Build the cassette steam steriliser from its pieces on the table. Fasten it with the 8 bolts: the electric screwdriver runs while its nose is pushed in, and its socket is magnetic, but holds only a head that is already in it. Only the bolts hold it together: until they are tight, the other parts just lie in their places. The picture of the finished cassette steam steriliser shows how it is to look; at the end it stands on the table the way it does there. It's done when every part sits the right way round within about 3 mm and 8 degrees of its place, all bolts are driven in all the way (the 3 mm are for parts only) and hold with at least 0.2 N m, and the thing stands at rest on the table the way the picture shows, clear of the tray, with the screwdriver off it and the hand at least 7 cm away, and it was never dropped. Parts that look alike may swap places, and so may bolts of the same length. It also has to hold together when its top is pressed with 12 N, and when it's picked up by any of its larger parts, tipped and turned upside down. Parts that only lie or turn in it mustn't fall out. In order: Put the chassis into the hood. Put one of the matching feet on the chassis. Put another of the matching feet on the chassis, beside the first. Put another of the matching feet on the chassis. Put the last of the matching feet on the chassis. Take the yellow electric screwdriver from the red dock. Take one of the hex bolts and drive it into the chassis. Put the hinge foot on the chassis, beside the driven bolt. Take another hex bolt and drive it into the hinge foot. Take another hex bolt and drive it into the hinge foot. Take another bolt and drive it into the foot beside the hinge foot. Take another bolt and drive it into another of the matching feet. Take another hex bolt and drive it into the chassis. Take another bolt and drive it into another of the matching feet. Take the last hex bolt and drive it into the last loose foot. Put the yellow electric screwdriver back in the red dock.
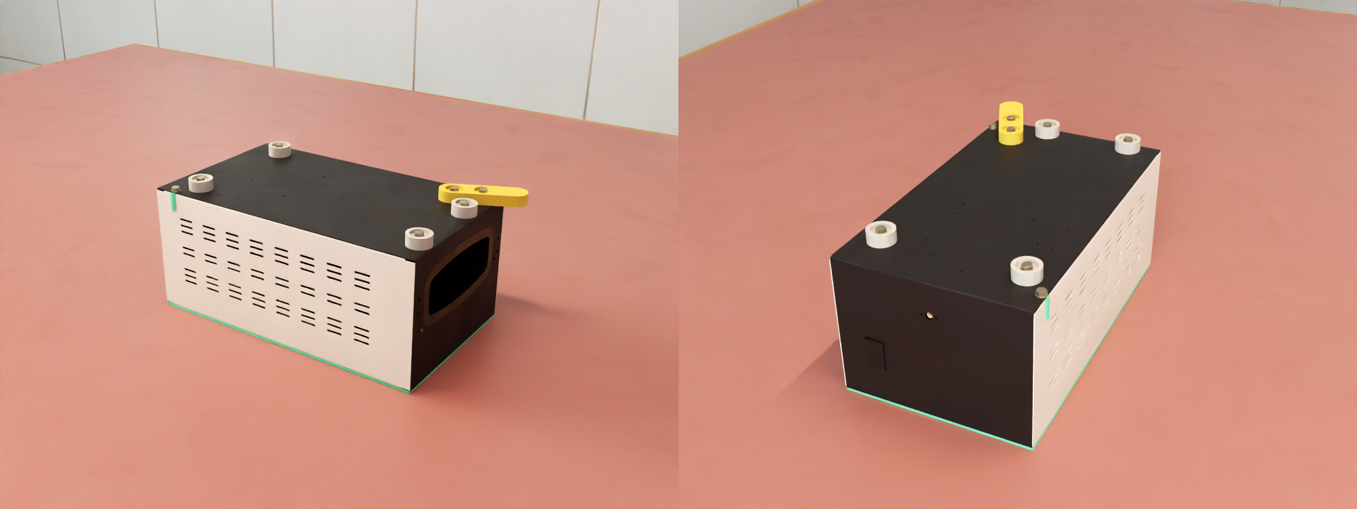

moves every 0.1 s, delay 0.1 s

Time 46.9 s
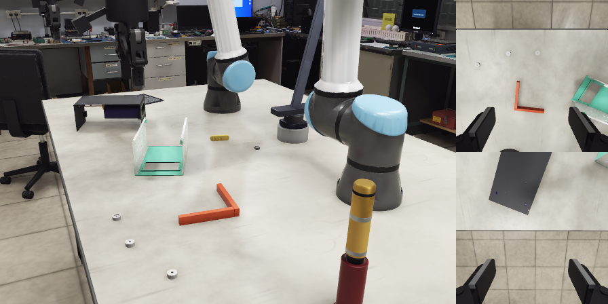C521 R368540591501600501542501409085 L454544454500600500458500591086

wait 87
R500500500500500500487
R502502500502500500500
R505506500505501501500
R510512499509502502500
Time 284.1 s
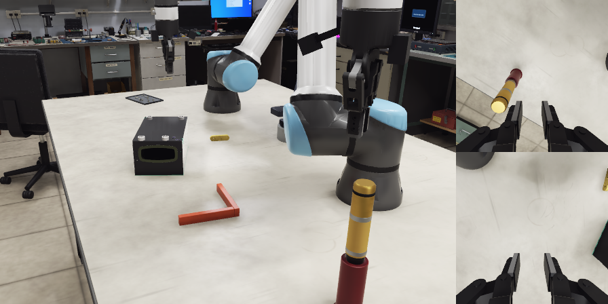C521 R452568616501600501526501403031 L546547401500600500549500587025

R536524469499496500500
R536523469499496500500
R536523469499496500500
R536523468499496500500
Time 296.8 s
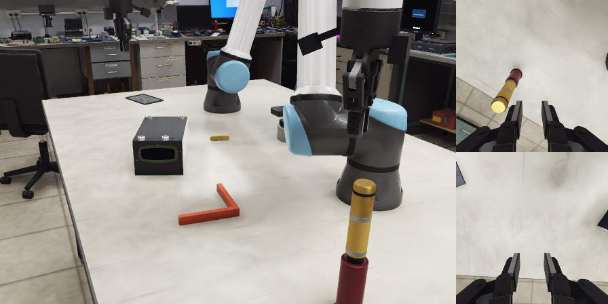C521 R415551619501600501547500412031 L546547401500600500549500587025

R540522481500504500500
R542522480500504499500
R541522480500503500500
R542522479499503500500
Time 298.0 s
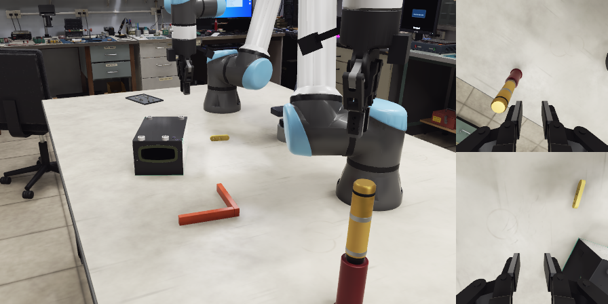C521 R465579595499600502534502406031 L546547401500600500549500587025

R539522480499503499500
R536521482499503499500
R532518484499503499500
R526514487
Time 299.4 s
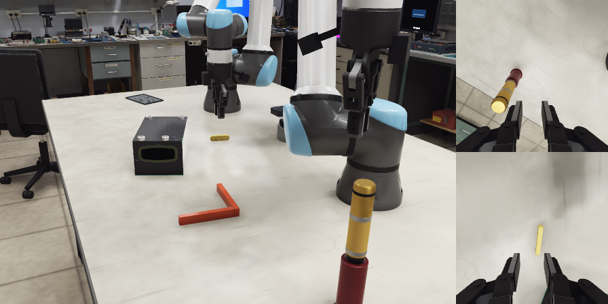C521 R493595581500600501527501404031 L546547401500600500549500587025

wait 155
R500500500500500500469
R500500500500498500500
R499501500500494500500
R499501500501490499500
R500502501502485499500
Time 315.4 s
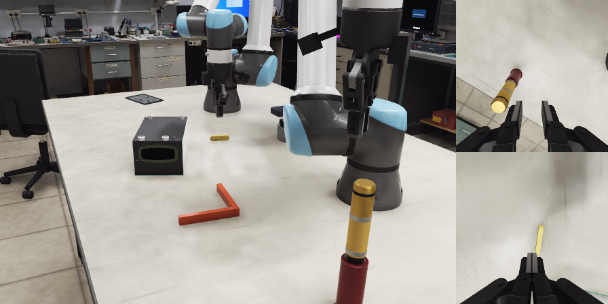C521 R493595581500600501531501405000 L546547401500600500549500587025

R500502501502481499500
R500502502503477499500
R499502502503475498500
R499502501503474498500
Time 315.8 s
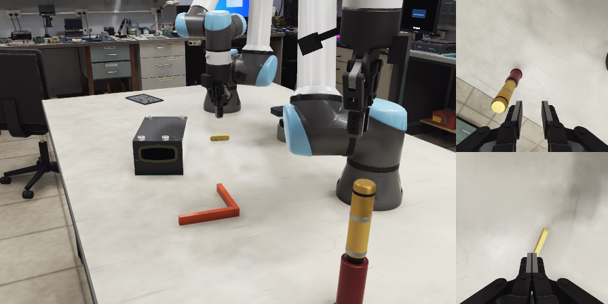C521 R493596581501600505556504417000 L546547401500600500549500587025

R500502501503474498500
R500502501503474498500
R499502501503475498500
R499503502503475498500
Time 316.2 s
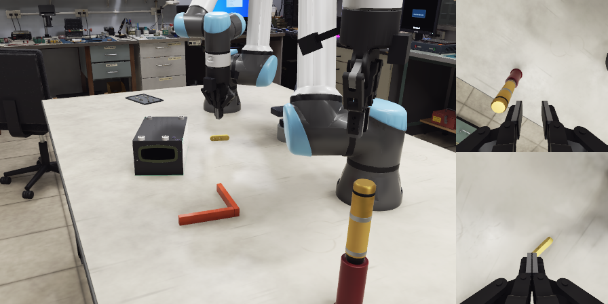C521 R492597582502599510584504445000 L546547401500600500549500587025

R499503502503474498500
R499502501502474499500
R499502501502475499500
R500504501503477498500
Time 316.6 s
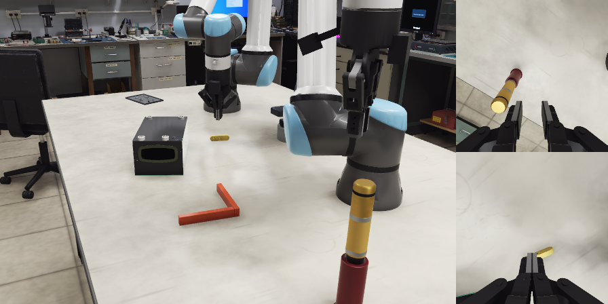C521 R492598583500599515598503481000 L546547401500600500549500587025

R500507501503480499500
R500509501502484499500
R500510501501489499500
R499510500500494500500
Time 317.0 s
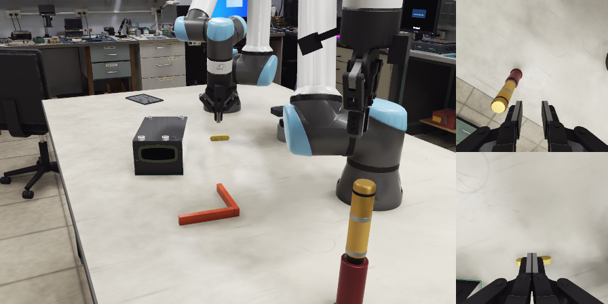C521 R492600583497598518599501512000 L546547401500600500549500587025

R500508500500497500500
R500506500
R500504500
hold
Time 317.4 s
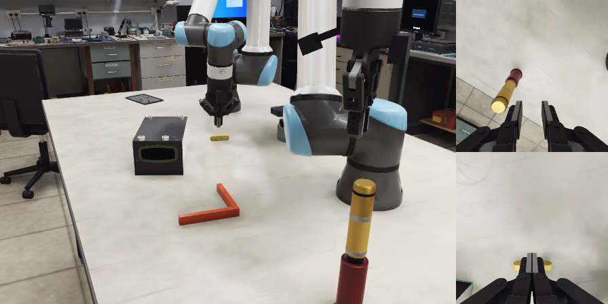C521 R492604583497598518598500518000 L546547401500600500549500587025

hold
hold
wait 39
R500500497498500500500
R501500493495500499500
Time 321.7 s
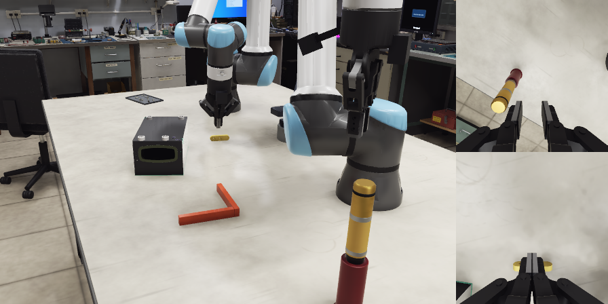C521 R492604583496598518598500518000 L546547401500600500549500587025

R503500487491500498500
R504500482487500498500
R503501481486500498500
R503503484487500498500
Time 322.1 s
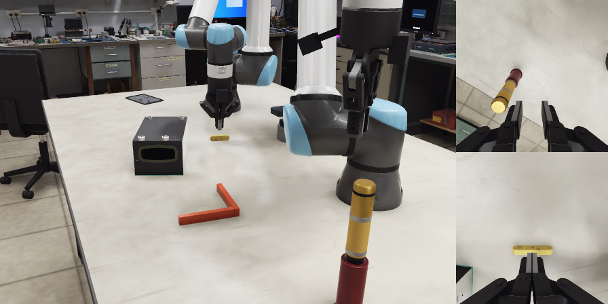C521 R493605578499600506598500518000 L546547401500600500549500587025

R503507489491500498500
R502510495
R500510498
R500509500499500500500
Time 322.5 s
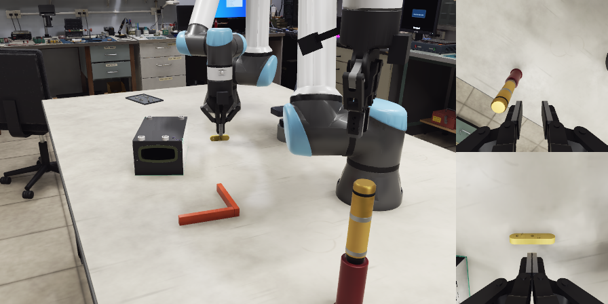C521 R494607573501600494598500518000 L546547401500600500549500587025

R500506501
R500503503
R499501504
R499500505
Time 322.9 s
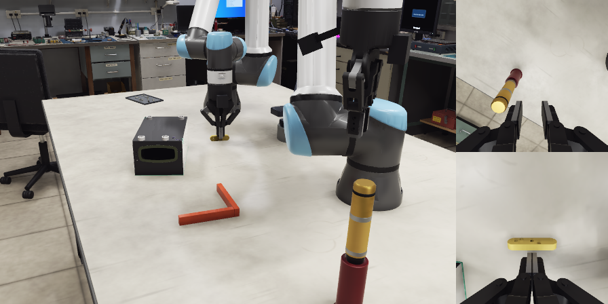C521 R494610574501600493598500518000 L546547401500600500549500587025

R499499506
R499500507
R500500506
R500500503
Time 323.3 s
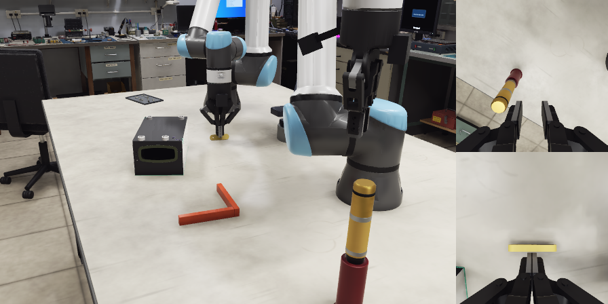C521 R493610576501600493598500518000 L546547401500600500549500587025

R500500501
hold
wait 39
L500500500500500500528
R500498500 L500501497500498500500
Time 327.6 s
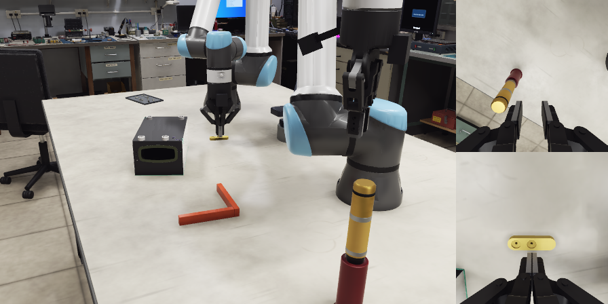C521 R493610577501600493598500518000 L546547401500600500549500587025

R500495500 L500503492500495500500
R497490501500501500500 L500506485500491500500
R494487503500503500514 L499508478500488500500
R486486508500506500510 L499511475500485500500
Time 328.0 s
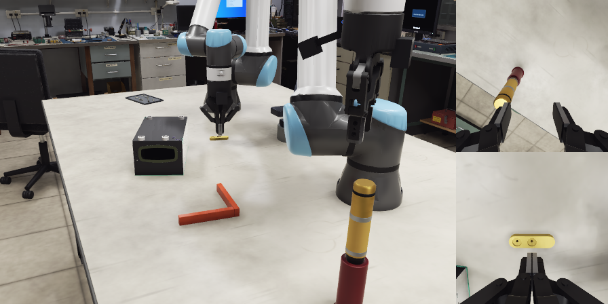C521 R493608577501600493598500517000 L546548397500600500543500590053

R478486512501509499500 L499514474499484500500
R470488517501513499500 L499514477499486500500
R462491522501517500500 L499513483500490500500
R458493527501519500500 L500510490500494500500
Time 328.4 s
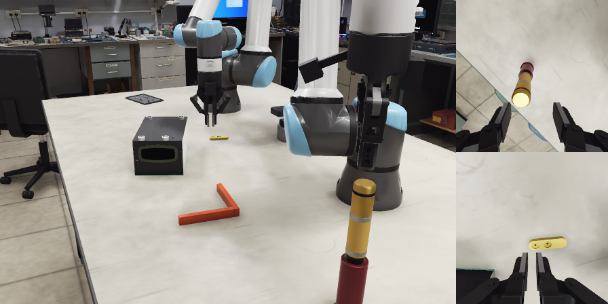C521 R484602582501600492600499504010 L546554387500600500522500598053

R457494529501520499500 L500508496
R457494531502520500500 L500504499
R458495534502520500500 L500502500499500500500
R460495535502519500500
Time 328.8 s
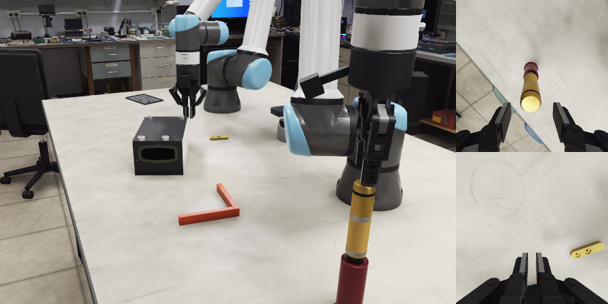C521 R466599594500600493597498475010 L546557384500600501517499599053

R459495536502520500500
R461494537502520500500
R464494538502519500500
R466494540502519500500
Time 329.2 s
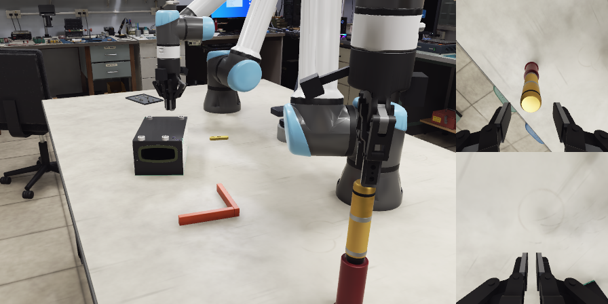C521 R449597609500600494585497448010 L546557384500600500517500599053

R466495541502519500500
R466495542502519500500
R468496543502519499500
R470495545502519499500
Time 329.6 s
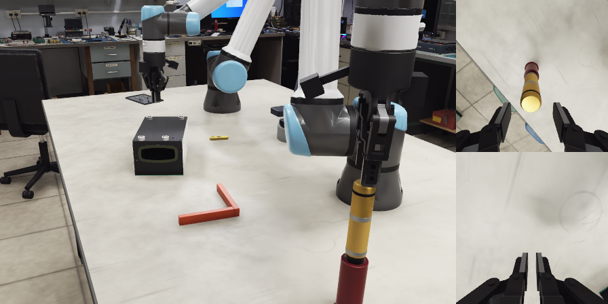C521 R434594626499600495567497426010 L546557384500600500517500599053

R472495546502519499500
R472495547502519500500
R474495548502518500500
R477495549502519499500
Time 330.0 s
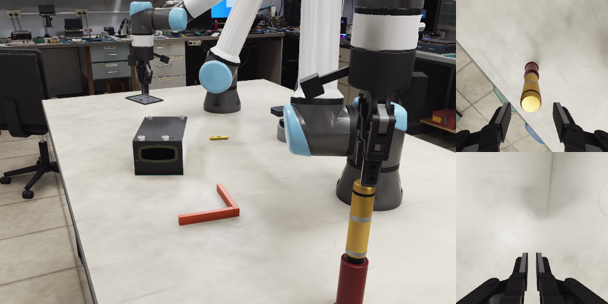C521 R422592646499600496544497410010 L546557384500600500517500599053

R478495549502519499500
R479495549502519500500
R480494550501519500500
R483495551501519499500
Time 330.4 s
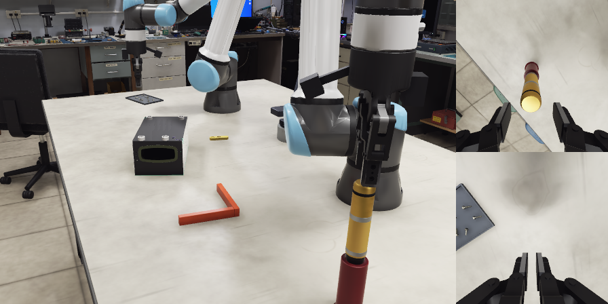C521 R412590667500600498517498402010 L546557384500600500517500599053

R486496552502520499500
R488496550502520499500
R489495550502519499500
R492495544501517500500
